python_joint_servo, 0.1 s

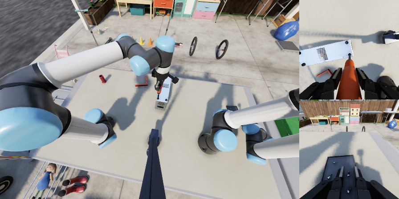R joints -103 14 156 145 31 62, 345 -701 38, 88 2 -47, 2 -100 0, 22. L joints 43 -6 99 94 90 -62, 297 14 328, 1 -1 -100, -97 26 -1, 42. Camera -96 12 846, 48 9 -87, 18 -98 0
right.servo_j([-1.794, 0.241, 2.717, 2.536, 0.539, 1.086])
right.gripper.move(0.022)
left.servo_j([0.751, -0.108, 1.728, 1.638, 1.567, -1.084])
left.gripper.move(0.042)

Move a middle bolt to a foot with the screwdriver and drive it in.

left.servo_j([0.752, -0.105, 1.732, 1.644, 1.564, -1.084])
left.gripper.move(0.033)
